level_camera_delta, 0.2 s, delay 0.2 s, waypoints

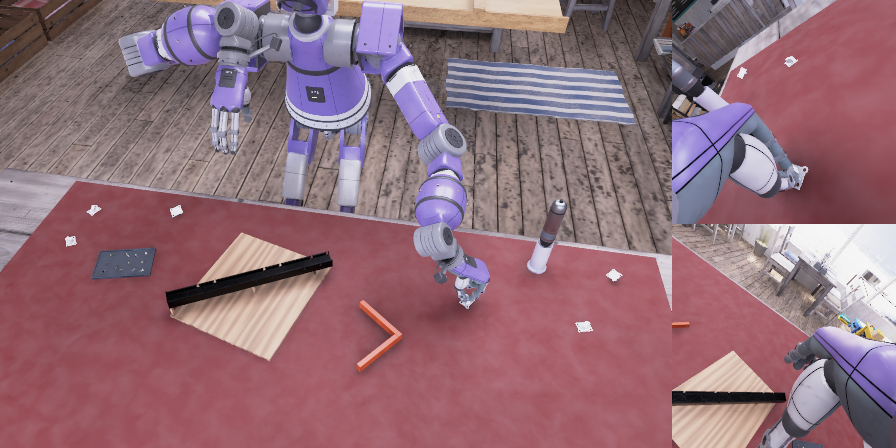R -210 680 978, 0 100 0, -19 0 -98, 96, tips 15 -12 123, 21 106 124, 4 106 125, -13 107 122. L 317 1065 833, 0 100 0, -100 0 -8, 0, tips 15 -38 124, 16 -56 125, 6 -44 66, -10 -42 58. Base. Camera 1082, 0 70 72, 100 1 0

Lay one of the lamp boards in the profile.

R500500500500500500500 L500497499500501500501t501493498i501506498m500499498r500500500 B500500500
